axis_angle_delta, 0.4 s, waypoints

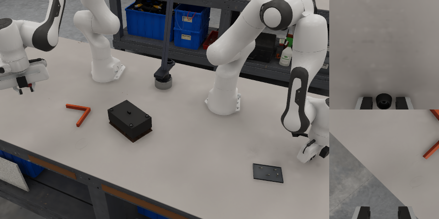R 615 -336 1018, 0 0 -100, -76 65 0, 33. L 255 799 773, 0 0 -100, -87 49 1, 27. Camera 1274 567 1697, -71 -31 -63, -41 91 1

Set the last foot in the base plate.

right position: 0.0 0.0 0.0
left position: 0.0 0.0 0.3; gripper: 0.0
